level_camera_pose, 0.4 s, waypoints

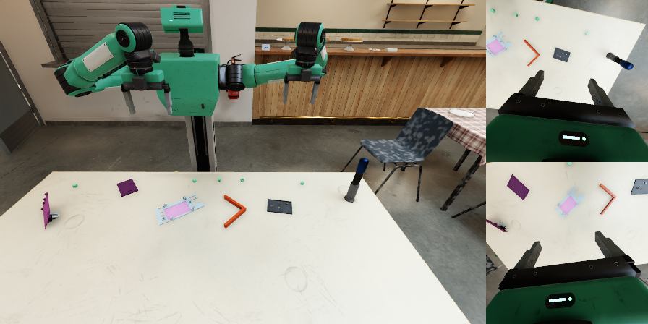R -297 271 691, 0 100 0, 100 0 1, 110. L 209 268 801, 0 100 0, 100 0 0, 91. Base. Camera 1510, 1 56 83, 100 -1 0
R426568423500600500600500501110 L552567450500600500600500500091 B500500500

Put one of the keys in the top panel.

L540584445500600499600500494051
